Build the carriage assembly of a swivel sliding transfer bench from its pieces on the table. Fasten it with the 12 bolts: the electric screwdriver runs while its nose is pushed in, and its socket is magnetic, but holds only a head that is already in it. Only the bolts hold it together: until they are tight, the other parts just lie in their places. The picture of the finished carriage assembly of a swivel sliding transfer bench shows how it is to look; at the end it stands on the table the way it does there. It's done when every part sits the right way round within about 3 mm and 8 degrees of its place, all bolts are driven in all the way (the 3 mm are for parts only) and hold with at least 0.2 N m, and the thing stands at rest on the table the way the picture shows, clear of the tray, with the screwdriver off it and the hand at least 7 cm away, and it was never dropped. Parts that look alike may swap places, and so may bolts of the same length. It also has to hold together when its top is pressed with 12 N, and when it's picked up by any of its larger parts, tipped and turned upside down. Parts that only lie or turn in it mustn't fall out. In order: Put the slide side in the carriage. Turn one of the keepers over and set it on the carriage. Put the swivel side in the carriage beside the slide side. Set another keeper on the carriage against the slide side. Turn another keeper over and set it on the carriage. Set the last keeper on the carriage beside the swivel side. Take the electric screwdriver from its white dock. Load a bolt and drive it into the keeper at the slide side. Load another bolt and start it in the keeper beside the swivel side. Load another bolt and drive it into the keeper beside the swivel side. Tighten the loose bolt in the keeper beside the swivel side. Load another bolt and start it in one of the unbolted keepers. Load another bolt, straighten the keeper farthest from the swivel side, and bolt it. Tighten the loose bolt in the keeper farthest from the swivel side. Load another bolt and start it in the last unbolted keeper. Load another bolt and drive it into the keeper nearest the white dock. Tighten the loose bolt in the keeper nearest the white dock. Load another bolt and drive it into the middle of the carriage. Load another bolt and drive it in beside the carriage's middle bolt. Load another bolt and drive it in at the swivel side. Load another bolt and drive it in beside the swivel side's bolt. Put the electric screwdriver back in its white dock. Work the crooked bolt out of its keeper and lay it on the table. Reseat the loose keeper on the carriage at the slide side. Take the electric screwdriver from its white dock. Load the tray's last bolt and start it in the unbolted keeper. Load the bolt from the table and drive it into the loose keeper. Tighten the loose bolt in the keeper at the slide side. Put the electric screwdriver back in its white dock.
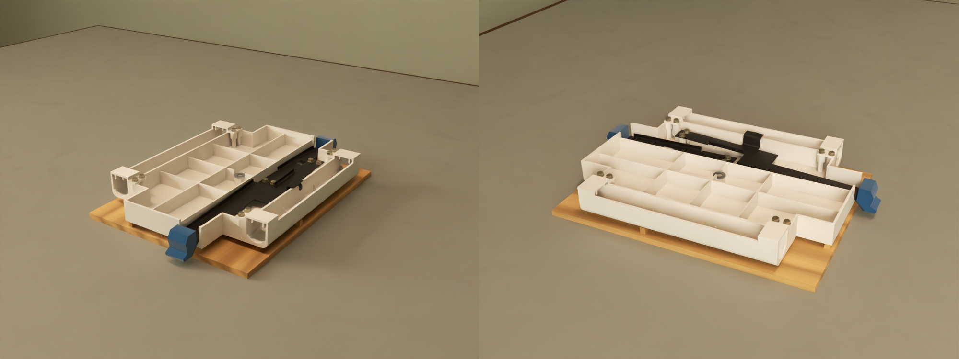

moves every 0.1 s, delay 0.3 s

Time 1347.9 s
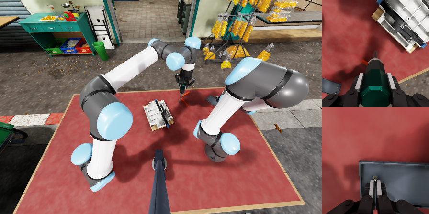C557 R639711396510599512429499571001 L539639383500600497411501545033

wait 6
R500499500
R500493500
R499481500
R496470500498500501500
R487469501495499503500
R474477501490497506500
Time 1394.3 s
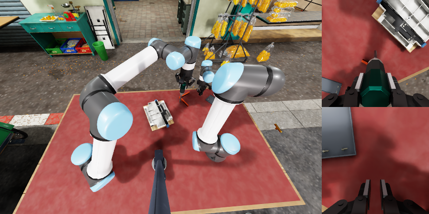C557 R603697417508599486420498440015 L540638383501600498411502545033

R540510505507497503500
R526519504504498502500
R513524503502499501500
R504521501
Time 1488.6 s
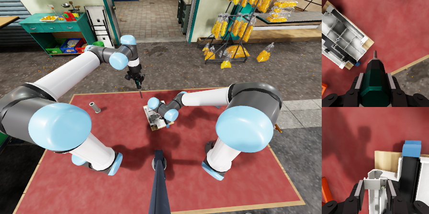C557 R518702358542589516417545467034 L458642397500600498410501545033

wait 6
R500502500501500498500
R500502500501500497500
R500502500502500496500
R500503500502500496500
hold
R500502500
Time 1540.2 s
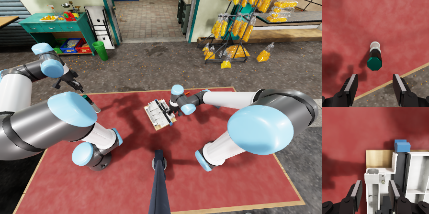C557 R525700363497600499412497453043 L354645381499600499410500544055

R500505500
R500504500
R500503500
R500502500
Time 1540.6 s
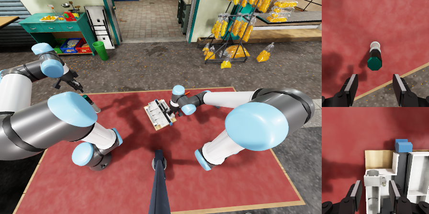C557 R525702364496600498412495453043 L354645381499600499410500544055

hold
hold
hold
hold
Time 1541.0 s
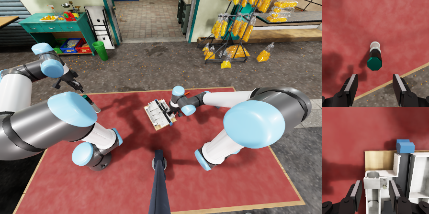C557 R525703364496600498412495453043 L354645381499600499410500544055

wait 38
R500501499
hold
R500501500
R500501500
hold
hold
hold
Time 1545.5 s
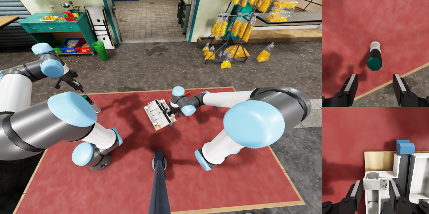C557 R525703363496600498412495453043 L354645381499600499410500544055

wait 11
R500500500500500500497
hold
R500500500500500500491
hold
hold
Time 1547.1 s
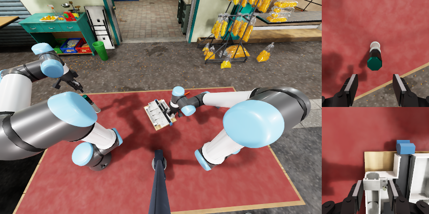C557 R525704363496600498412495453040 L354645381499600499410500544055

hold
R500500500500500500492
hold
hold
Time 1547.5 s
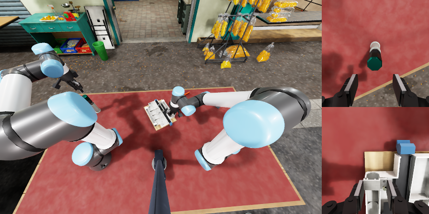C557 R525703363496600498412495453035 L354645381499600499410500544055

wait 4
R500500500501500498500
R499500500502500495500
R499500500503500494500
R499500500504500494500
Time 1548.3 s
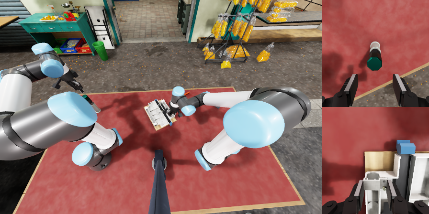C557 R525703363496600498412496453035 L354645381499600499410500544055

R499500500504500494500
R499500500503500495500
hold
hold
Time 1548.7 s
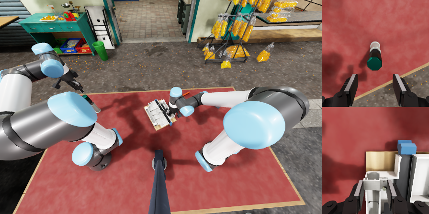C557 R525703363505600503412505453035 L354645381499600499410500544055

hold
hold
hold
hold
hold
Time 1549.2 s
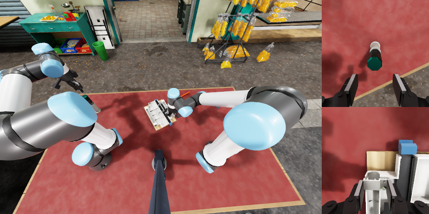C557 R525703363506600503412507453035 L354645381499600499410500544055

hold
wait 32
R501500500502500499500
R501499500504500499500
R500499500504498499500
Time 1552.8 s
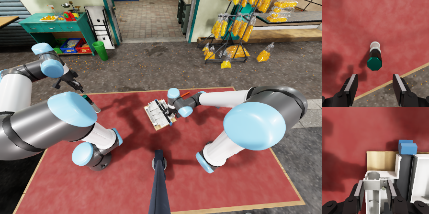C557 R525703363507600504412508453035 L354645381499600499410500544055

R499499500502494500500
R499500501501490500500
R499500502500488500500
R499500501500487500500
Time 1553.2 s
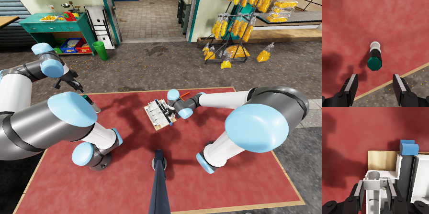C557 R525703363507599508414511450035 L354645381499600499410500545055

R499500501500486500500
R500500501500487500500
R500500501500487500500
R500500500501489499500
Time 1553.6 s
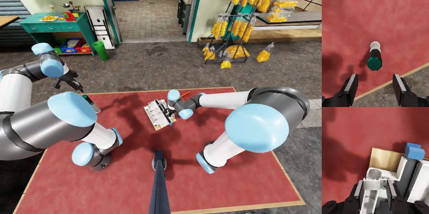C557 R524703364505599509425510434035 L354645381499600499410500544055

R500500500501492499500
R500501500500495500500
hold
hold
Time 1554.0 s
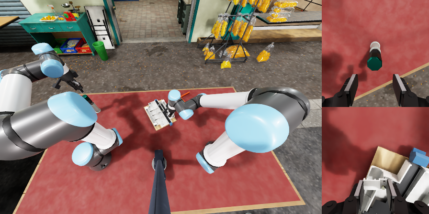C557 R524703364504599511437511423035 L354645381499600499410500544055

hold
hold
hold
hold
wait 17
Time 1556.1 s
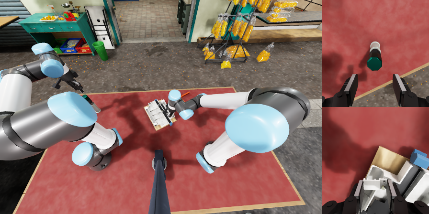C557 R524703364503599510438510422035 L354645381499600499410500544055

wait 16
R500501500500500499514
R500501500500500499504
hold
R500500500
R500501500501500500507
hold
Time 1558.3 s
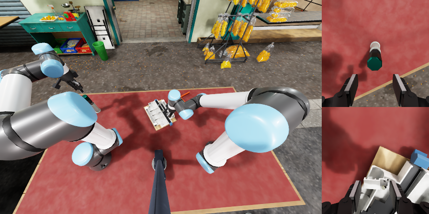C557 R524703364504599510438511422039 L354645381499600499410500544055

hold
hold
hold
hold
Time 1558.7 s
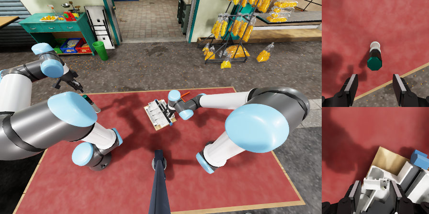C557 R524703364504599511438511422046 L354645381499600499410500544055

hold
hold
hold
hold
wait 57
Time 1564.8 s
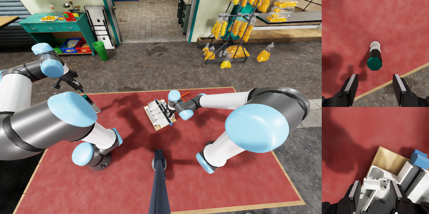C557 R524703364504599511438511422046 L354645381499600499410500544055

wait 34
R500495500 L505501499
R501488500 L512503499500501500496
R501479500499502501500 L523506498500503500500
R502474500497505503496 L535509497500504500500
R503480502495509504500 L543510496500505500497
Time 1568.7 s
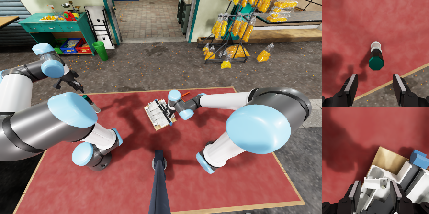C557 R524700364504599511438511422046 L356645381499600499411500545050

R505491504493513505493 L547511496500505500493
R506498504492515506500 L550512496501506500500
R506501503492515507497 L549512497501506499496
R506502503492515507500 L548512497500505499500
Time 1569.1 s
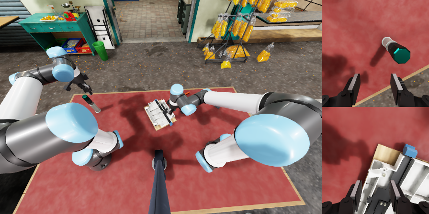C557 R525692365499600504428502431040 L374650379499600498414500551044

R506502504492515507497 L548511497500505499496
R507501504492515507500 L549511497500505499500
R507501504492516506497 L549512497501506499495
R506502503492515506500 L548512497501506499500
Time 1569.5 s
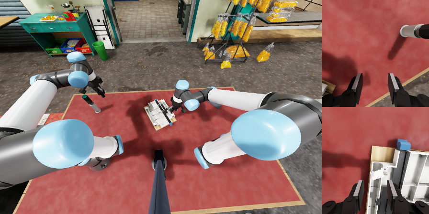C557 R528693366487599492414485452034 L398656378499600499419500559037

R506502503492515506496 L548512496500505499496
R506502503492515506500 L548511496500505499500
R506503502491515506497 L548512497501506499496
R506503502491515506500 L549512497501506499500
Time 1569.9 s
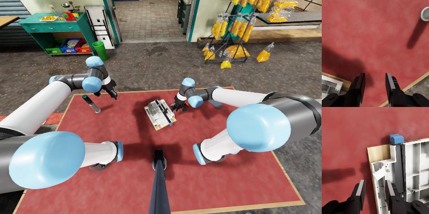C557 R531693368477596486407474473028 L417660376499600499424500565029

R506502503490515505497 L549512497500505499496
R507501504490514504500 L548511497500505498500
R507501504489514504497 L550512496500506498496
R506502503489513504500 L549512495500505499500
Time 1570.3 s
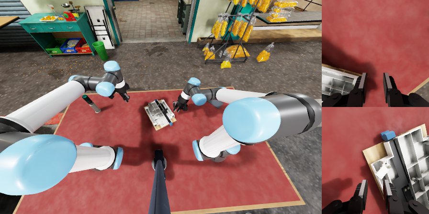C557 R534694369463591479407463502022 L441666374499600499430500571022

R506502503488513504497 L549512496500505499496
R507502503487513504500 L549512497500506499500
R507502503488513503497 L547512498501505499495
R506502503487512503500 L548512498501505498500
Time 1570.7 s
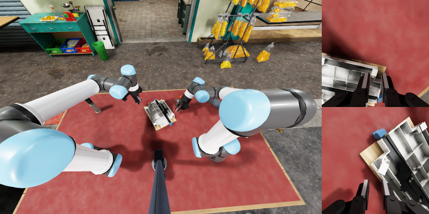C557 R536695370454585473412460525017 L460671372499600499435500576015

R506501503487512503496 L548512498500506498500
R506502503486512503500 L548512497500506499500
R506502503486511503500 L549512498500505499496
R506502503485510502500 L550512497500505499500
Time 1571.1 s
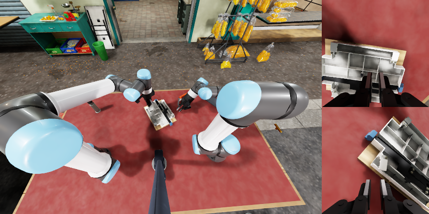C557 R539696372445576467421463548011 L481676370500600499442500582010

R506502503485511502497 L548513495500505499495
R506502503486511502500 L545513496501505498500
R507502503486510503500 L542515497501505498500
R506502503486510503500 L529521499500503499500
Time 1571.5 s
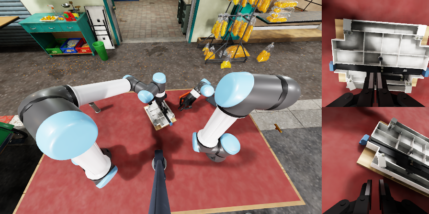C557 R542696373436566462432474568006 L503681368499600499449500586000

R505503503485511502494 L515528500
R502505501485511502500 L505526502500501499500
R497509498486510502500 L501519502
R490513495491507502500 L500510501
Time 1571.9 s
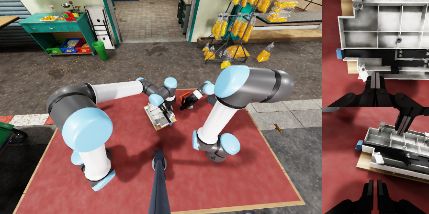C557 R545697375427555460445488583000 L516690366500600499453501588000

R485515492
R485513491499501500500
R489510493
R493506496
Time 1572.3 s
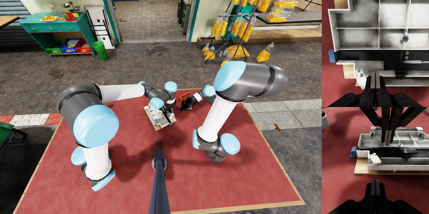C557 R541703373422547460454499589000 L516696367501600499454501589000

hold
R500500500
hold
hold
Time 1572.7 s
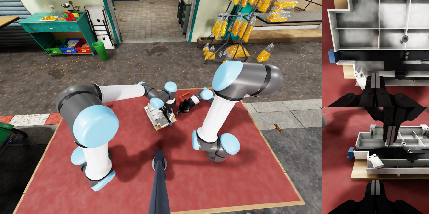C557 R538706371422547460454499589000 L516696367501600499454501589000

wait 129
L500502500
L501506501
L501509501
L501512501501499501500
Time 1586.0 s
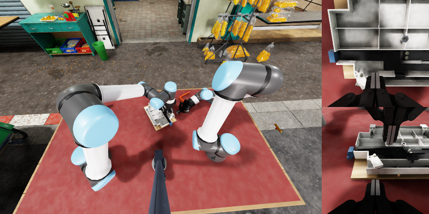C557 R538706371421547460454499589000 L516696367501600499454501589000

L501512501
L501509500500500500500
L501505500
hold
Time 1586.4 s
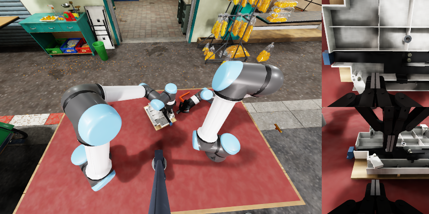C557 R538706371422547460454499589000 L516701367500600500453500588000

hold
L500500500
hold
hold
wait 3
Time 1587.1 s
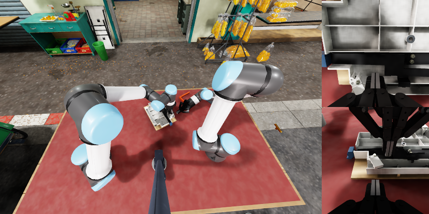C557 R538706371421547460454499589000 L517702367500600500453500588000

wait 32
L500501500
L500503500
L500505500
L500505500
L500505500
L500505500
L500506500
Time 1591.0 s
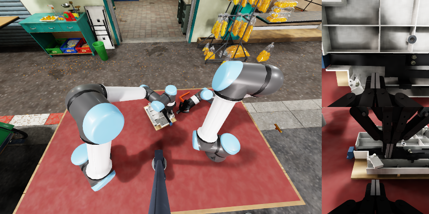C557 R538706371421547460454499589000 L517704367500600500453500588000

L500506500
L500505500
L500504500
L500503500
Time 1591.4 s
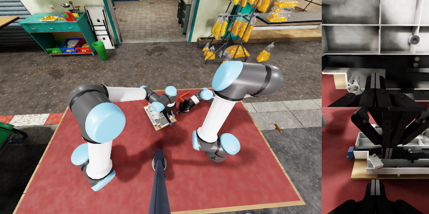C557 R538706371421547460454499589000 L517706367500600500453500588000

L500502500
L500502500
L500502500
L500503500
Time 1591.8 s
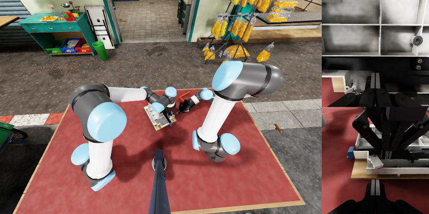C557 R538706371421547460454499589000 L517708367500600500453500588000

L500503500
L500500500
hold
hold
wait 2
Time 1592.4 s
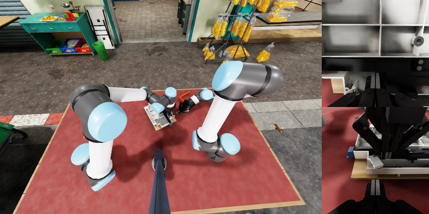C557 R538706371421547460454499589000 L517708367500600500453500588000

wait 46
L500501500
L500503500
L500504500
L500505500
hold
hold
hold
hold
hold
hold
hold
R499501499
R497502498
R495503497
R494503497
R494503497499499500500
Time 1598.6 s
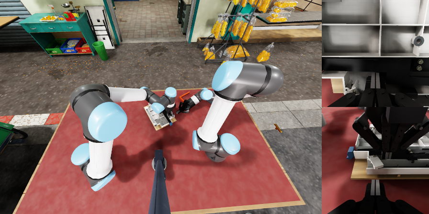C557 R537706370421547460454499589000 L517708367500600500453500588000

R494502497
R495502497
R495502497
hold
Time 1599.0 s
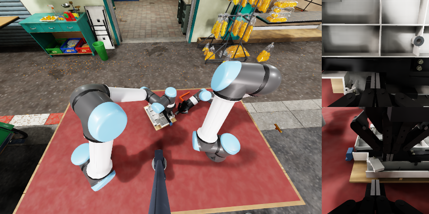C557 R535707369422547459453500589000 L517708367500600500453500588000

hold
hold
hold
hold
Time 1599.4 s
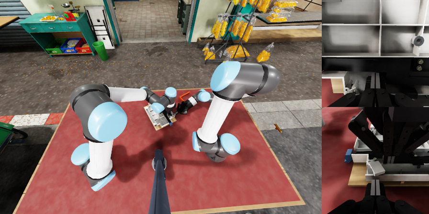C557 R533708368422547459454500589000 L517708367500600500453500588000

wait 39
L500507500
L500509500
hold
hold
hold
hold
hold
hold
hold
hold
R499501499
hold
R499500499
R498500499
R498500499
R499500499
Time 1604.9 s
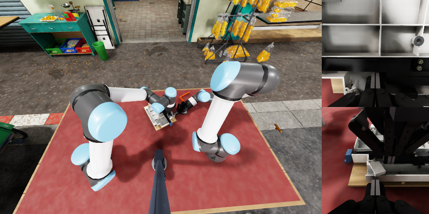C557 R533708368422547459454500589000 L517708367500600500453500588000

R499500499
R499500499
R498500499
R500500500 L500500500
